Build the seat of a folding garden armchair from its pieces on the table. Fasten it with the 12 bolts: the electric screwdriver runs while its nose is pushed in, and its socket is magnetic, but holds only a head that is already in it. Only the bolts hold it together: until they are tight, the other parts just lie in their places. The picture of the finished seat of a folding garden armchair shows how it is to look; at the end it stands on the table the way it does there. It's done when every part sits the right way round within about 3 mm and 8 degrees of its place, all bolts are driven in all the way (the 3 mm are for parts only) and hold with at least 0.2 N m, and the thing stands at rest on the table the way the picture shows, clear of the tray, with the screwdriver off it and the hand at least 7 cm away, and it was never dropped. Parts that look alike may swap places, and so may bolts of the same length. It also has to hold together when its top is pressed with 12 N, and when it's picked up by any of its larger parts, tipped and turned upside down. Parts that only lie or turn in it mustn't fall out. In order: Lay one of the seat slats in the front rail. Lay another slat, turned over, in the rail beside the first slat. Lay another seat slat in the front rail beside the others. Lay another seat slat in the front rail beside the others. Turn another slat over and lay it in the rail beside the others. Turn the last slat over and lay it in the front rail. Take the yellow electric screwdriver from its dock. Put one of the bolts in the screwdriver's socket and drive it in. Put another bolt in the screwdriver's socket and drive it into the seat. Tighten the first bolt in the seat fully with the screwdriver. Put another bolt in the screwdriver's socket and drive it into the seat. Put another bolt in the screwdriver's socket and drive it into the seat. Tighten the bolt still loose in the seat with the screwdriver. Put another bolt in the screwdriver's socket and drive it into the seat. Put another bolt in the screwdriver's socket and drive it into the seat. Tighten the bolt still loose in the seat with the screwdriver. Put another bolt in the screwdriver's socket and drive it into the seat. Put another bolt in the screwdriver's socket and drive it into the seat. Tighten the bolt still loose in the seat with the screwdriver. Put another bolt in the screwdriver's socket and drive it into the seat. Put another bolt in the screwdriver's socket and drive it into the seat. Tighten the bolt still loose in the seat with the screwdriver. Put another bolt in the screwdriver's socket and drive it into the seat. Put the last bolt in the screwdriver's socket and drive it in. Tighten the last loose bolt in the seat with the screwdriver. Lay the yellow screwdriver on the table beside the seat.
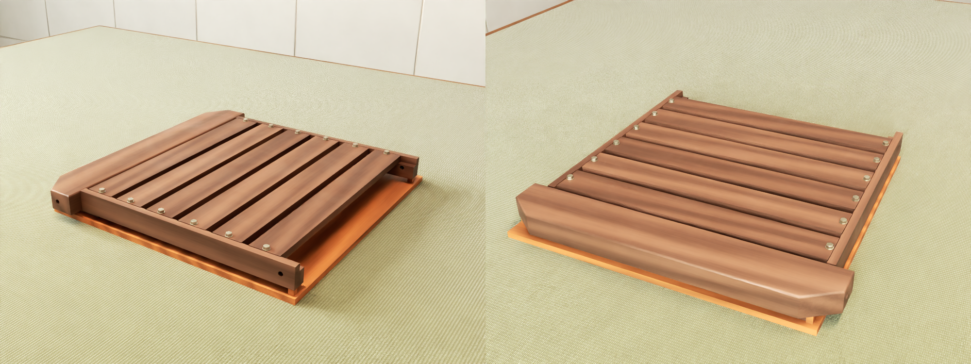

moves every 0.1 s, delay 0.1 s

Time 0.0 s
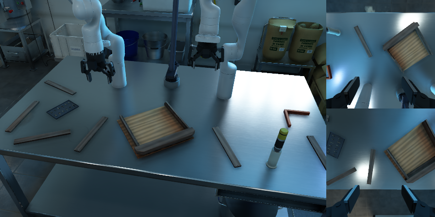C538 R430659499500600499599500483086e393567567 L544639496500600500402500518085e594555556

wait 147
R500499500 L500498500
R500493500 L501493500
R499488500 L502488499
R496487499500501500500 L505489494500499500500
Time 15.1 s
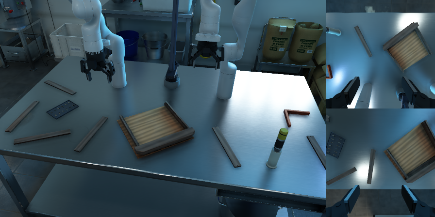C538 R430656499500600499599500483086e393567568 L545636496500600500402500518085e594555557

R493495498500502500460 L509498490500497500460
R490515498500502500460 L513518487500495500460
R488535499500503500460 L516536488500495500460
R487545501500504500469 L518545489500494500462
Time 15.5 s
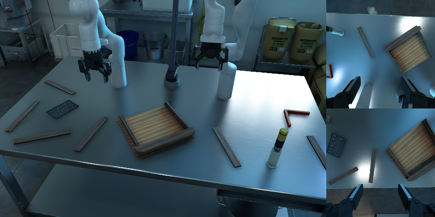C538 R426661498499600499598500479052e391568567 L550643491500600500401500512060e595555554

R489544502500504500500 L517544491500493500500
R488546502500503500500 L518543492500492500500
R486547500500504500500 L518542493500492500500
R486545499499504500500 L516541493499493500500
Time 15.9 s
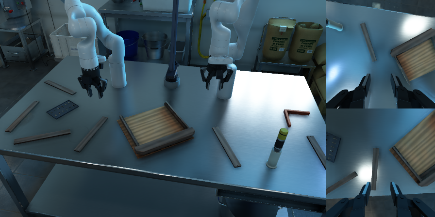C538 R420681499499600500597501474044e386572563 L557661487500600501400500501045e597557549

R487544500499504500500 L515543491499492500500
R488544501499504500500 L515542489499492500500
R490543501500503500500 L515542488499493500500
R492539501500502500500 L515541488499493500500
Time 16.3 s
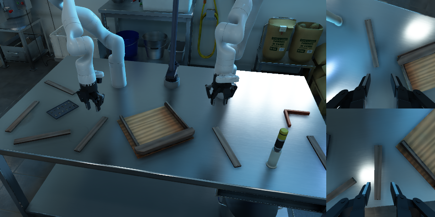C538 R415700499499600500595501469044e382578557 L564679483500600500400500490045e599560540

R495533501499502500500 L515541489500493500500
R497524500 L515542489499493500500
R498518500 L514543491499494500500
R499511500 L513540494499495500500
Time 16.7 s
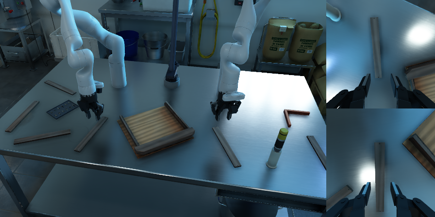C538 R413711499499600499594500467044e380583552 L570697478500600500402500480045e600565528

R500507500 L510534495499496500500
R501502500500500500500 L506525497
R500501500 L502518499500499500500
L500511500
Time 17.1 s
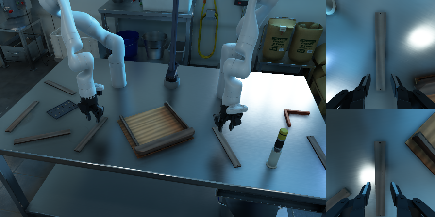C538 R414713499500600499594500467044e380584551 L573709477500600500403500476045e601570520

L500507500
L499502499499500500500
hold
hold
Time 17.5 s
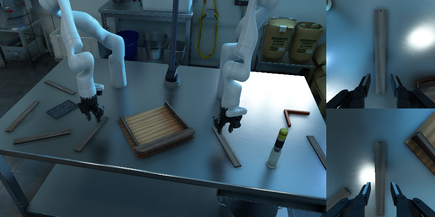C538 R413713499500600499594500467044e380584551 L573711477500600500403500476045e600571519

L501500500
hold
hold
hold
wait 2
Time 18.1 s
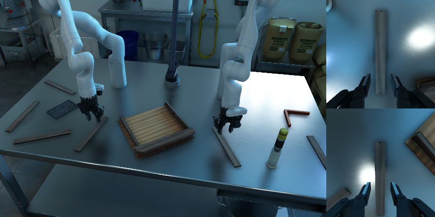C538 R413713499499600499594500467044e380584551 L573711477500600500403500476045e600571519

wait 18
R500501500 L500501500
R500504500 L500504500
R499507499 L500508500
R499511499 L499512499
R499514499 L500515499
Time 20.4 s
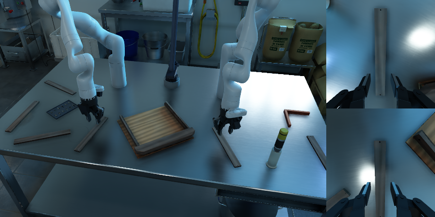C538 R413716498499600499594500467044e379585549 L573714477500600500403500476045e600572516

R499517500 L500518499
R498517499 L500518499
R498516501 L499517500
R500513501 L501515500
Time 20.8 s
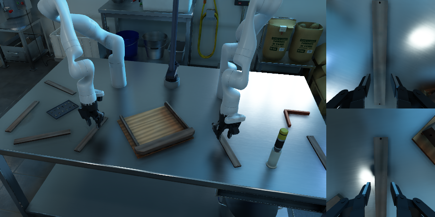C538 R413723498500600500594500467044e379589545 L573721476500600500403500476045e598576511

R500510501 L501512499
R500507500 L500508499
R501504500 L500505499
R501503500 L500503501
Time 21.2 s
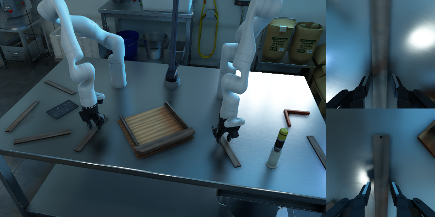C538 R413726498500600499594500467044e379591543 L573725476500600500403500476045e598578508

hold
L500500500
hold
R500499500500500500482 L500500500500500500482
L500500500
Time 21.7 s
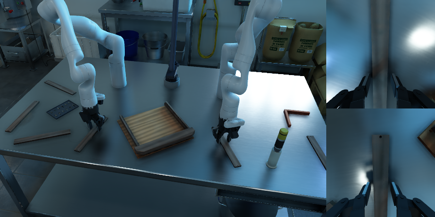C538 R413726499500600499594500467044e379591543 L573726476500600500403500476045e597578508

hold
hold
hold
R500500500500500500494
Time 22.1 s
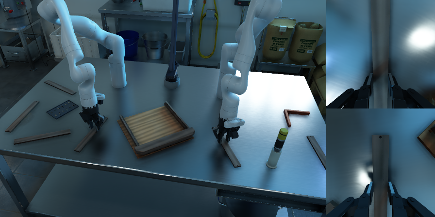C538 R413726499500600499594500467031e379591543 L573726476500600500403500476031e597578508

L500500500500500500494
hold
R500500500500500500490 L500500500500500500490
hold
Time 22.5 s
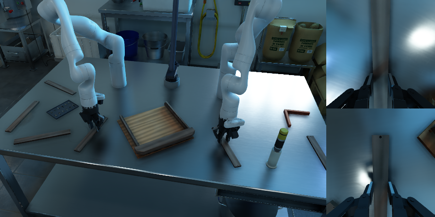C538 R413726499500600499594500467031e379591543 L573726476500600500403500476030e597578508

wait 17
L500498500
L500495501
L500489500
L499484501
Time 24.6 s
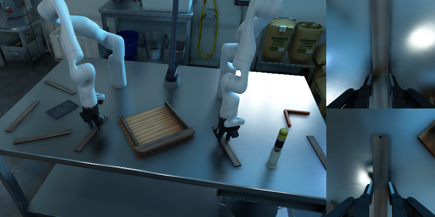C538 R413726499500600499594500467031e379591543 L573724477500600500403500476030e598577510

L498475500500497500500
L494470500499492500500
L486470500499487499500
L476476501499483499500
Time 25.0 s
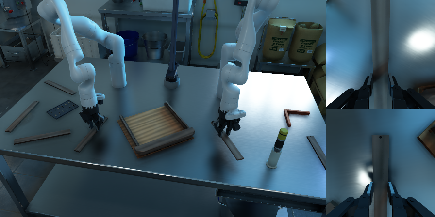C538 R413726499500600499594500467031e379591543 L570712477500600499406500466030e597571518

L470483501498482499500
L468489501498481499500e469494510
L468494502498482499500
L469496501497482499500
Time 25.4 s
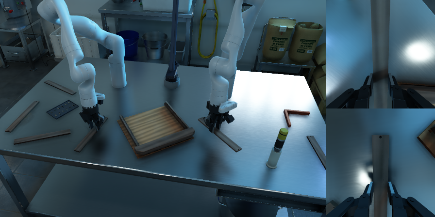C538 R413726499500600499594500467031e379591543 L557707477503600496419500441030e585568522

L471497501497482500500
L471496502497482500500
L472497502497482500500
L471498501497482500500
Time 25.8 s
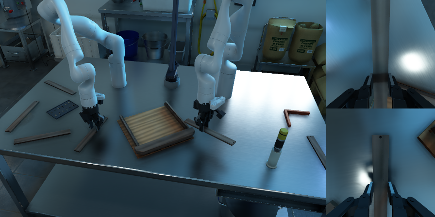C538 R413726499500600499594500467031e379591543 L545705478504600493438497422030e574568525

L473499501497482500500
L475500503497482500500
L475499502497482501500
L473498501497482501500
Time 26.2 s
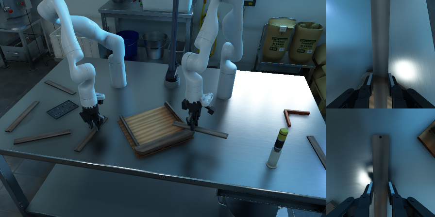C538 R413726499500600499594500467031e379591543 L534705479506599491461494408030e564569527

L472497500497482501500
L471497501497482500500
L472498501496482500500
L472499501496482501500
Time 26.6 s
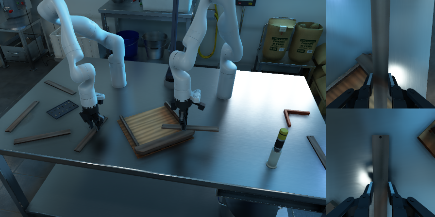C538 R413726499500600499594500467031e379591543 L521704479508599488487489401030e554571530

L472499501496481501500
L471499501497482501500
L469499501496482501500
L468499500496482502500
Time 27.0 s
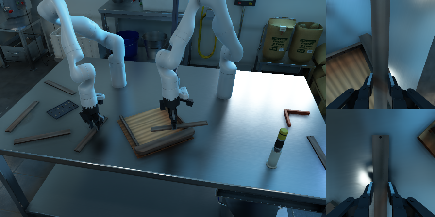C538 R413726499500600499594500467031e379591543 L509704479510598485515484402030e544575533

L466502502496482502500
L469507502496483501500
L475515502497485501500
L483519501497488501500
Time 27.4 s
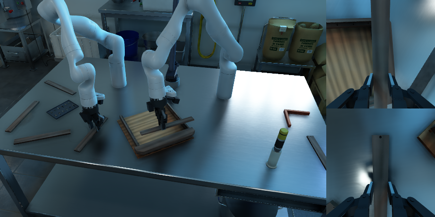C538 R413726499500600499594500467031e379591543 L496706480512598483539480410030e532581536

L492520501498494501500e484512502
L496517502
L499512501
L499506501
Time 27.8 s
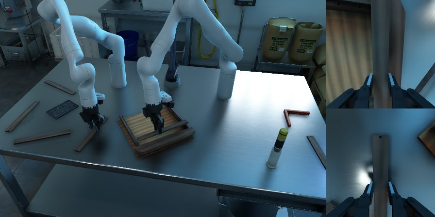C538 R413726499500600499594500467031e379591543 L494714480512598482544479413030e527585536

L500502501
hold
hold
hold
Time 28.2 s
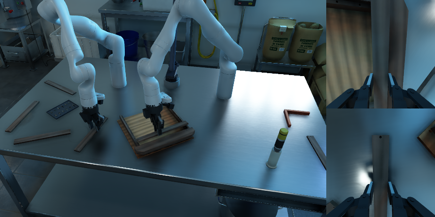C538 R413726499500600499594500467031e379591543 L494714481512598482544479413030e527585536

hold
L500500499500499500500
hold
L500500500
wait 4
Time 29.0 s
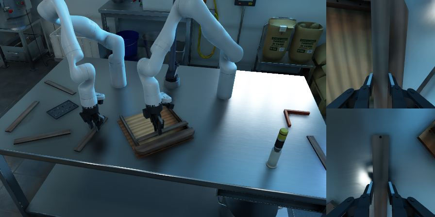C538 R413726499500600499594500467031e379591543 L494714480512598482545479413030e527585536

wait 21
L500501500
L499503498
L499506497501501500500
L500506498
L501504499
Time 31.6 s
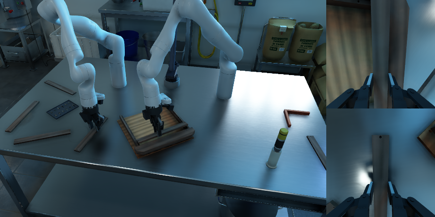C538 R413726499500600499594500467031e379591543 L494716480512598483544479412030e527587534

L500503499
L500503499
L499502499
L498501500
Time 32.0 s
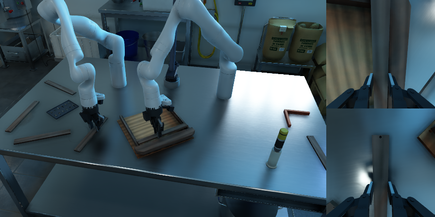C538 R413726499500600499594500467031e379591543 L494717479512598483544480412030e526587534

L497501500
hold
hold
L498501500500500501500
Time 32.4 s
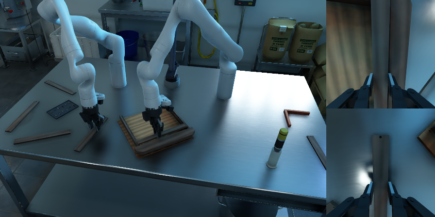C538 R413726499500600499594500467031e379591543 L493717479512598483544479413030e526587534

hold
L498501499499501501500
L498501499
L498501500
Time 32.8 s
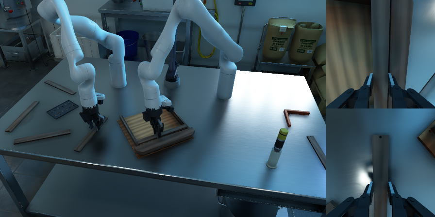C538 R413726499500600499594500467031e379591543 L493718479511598482544479413030e526587534

L498502500500500501500
hold
L499503500
L499504500499500501500
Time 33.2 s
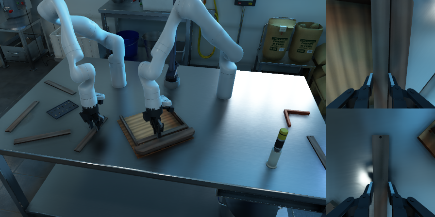C538 R413726499500600499594500467031e379591543 L493718479510598483544480413030e527587534

hold
hold
hold
hold
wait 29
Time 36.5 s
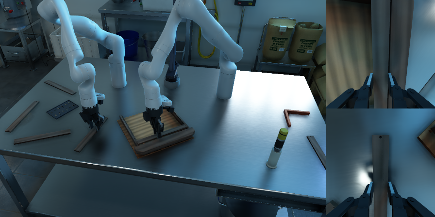C538 R413726499500600499594500467031e379591543 L493718479510598482544480413030e527587534

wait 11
L499504500500500500515
R499498499 L499504500500500500508
R499493499
R499488500
R501480500499500499500 L501500499
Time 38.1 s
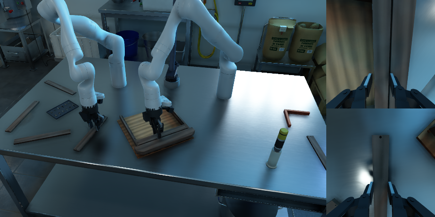C538 R412724498500600499594500467031e379589545 L493719480510598482544480413038e526587534

R503471500499500497500 L501498499
R506463499499500493500 L500495500
R509458497499501487500 L500492500
R514459495498501483500 L499488501
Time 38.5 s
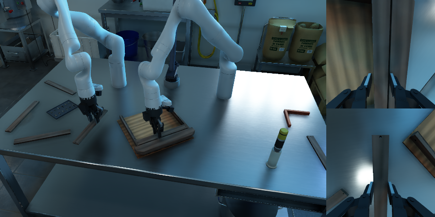C538 R415709498509600497594490466031e374584556 L493717480510598482544479413038e527586534

R520463492497501481500 L499486502
R524470491497501481500 L498483503500499502500
R524473489497501481500 L499480503501497506500
R524476490497501480500 L500477501502494510500
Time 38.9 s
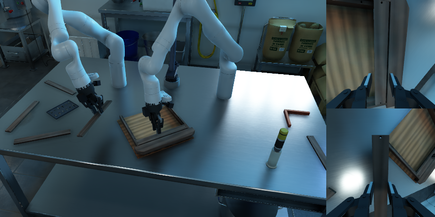C538 R424695495534594492588465466031e363588564 L492710481506598482547481413038e531582536

R524476490497501480500 L502477499504492514500
R524476491498501481500 L502478498505492516512
R525475490498501481500 L505479495506491516500
R524476490497501481500 L506481494507491516500
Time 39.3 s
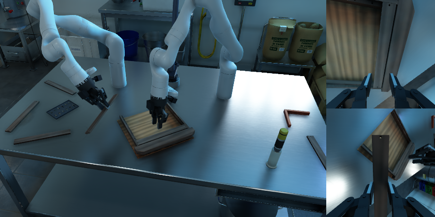C538 R435685491558581489574442467031e353598566 L493701480487598488559498419050e546573533

R524476490497501481500 L507483492507491516500
R524476490497501481500 L507483492507491516500
R525477491498501481500 L508484493508491516500
R525477492498501481500 L507484492508491516500
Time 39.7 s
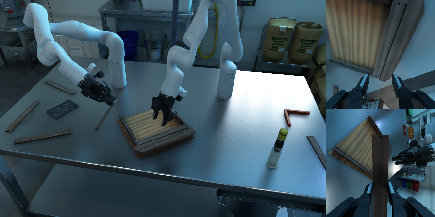C538 R445674487577562485556423468031e345611565 L496694477467594494567519428050e563569528

R524476492497501481500 L507485492509491516500
R524476492497500482500 L506485492510492516500
R524476492497500482500 L509486492510492515500e534503484
R526477491498501481500 L508485492510492515500
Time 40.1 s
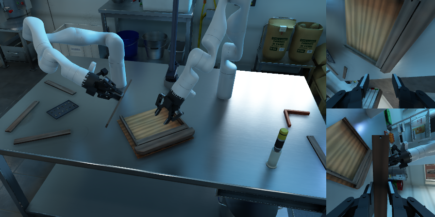C538 R456664483590539483534410471031e339626562 L499687473448585500569542441050e577569522

R527477491498501481500 L507484493511493516500
R531478491498500481500 L508485492512493516500
R534480491497500482500 L507485491512493515500
R536485492498500484500e509554474 L506484491512494515500
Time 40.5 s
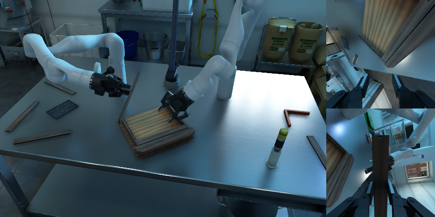C538 R469655479597514482509404474031e339646553 L502680470431572506563564456050e590572516

R534490492498501487500 L507485491512494515500
R529495493499501491500e513536479 L508486491512495515500
R523499496 L507486492513495515500
R516500498 L508487492514496514500
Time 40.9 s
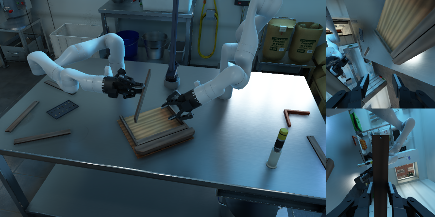C538 R481652476598500481495403475031e344660544 L505674467417555510551582474050e601578509

R511500498 L508486492514496514500
R505500498 L508485492514497514500
L508485492514497514500
L507484491514498514500
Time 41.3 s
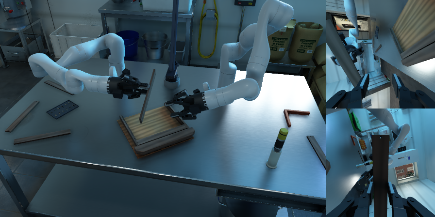C538 R484652476598500481496403475031e346660542 L509667463408535515535594493050e610586502

R500500500 L507483490514498514500
L506481490514499514500
L504479491514499514500
L498481494514500512500
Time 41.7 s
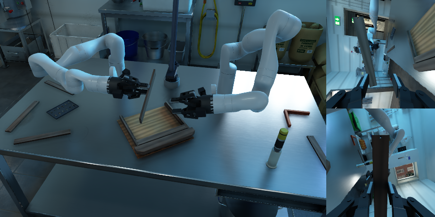C538 R484652476598501481496403475031e346660542 L511659459402513517516598513050e617595496

L490486497512500511500
L483492501508501508500
L480497502504501504500
L484498501
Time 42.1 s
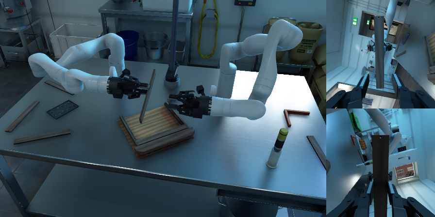C538 R484652476598501481496403475031e346660542 L506655458402500519505597525050e616601491

L489500502
L495500501
L498500501
hold
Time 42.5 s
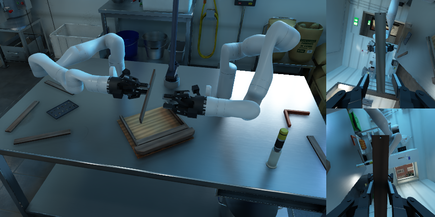C538 R484652476598500481496403475031e346660542 L503655459402500519505597525050e614602491

hold
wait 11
L499500500
L497500501
L493500502500500500494
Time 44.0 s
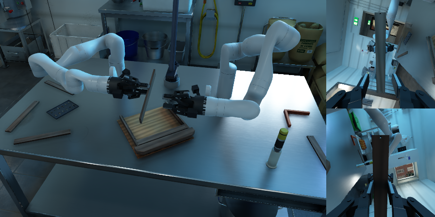C538 R484652476598500481496403475031e346660542 L502655459402500519505597525050e614601491

L487500503
L483501503
L479501505
L477501505
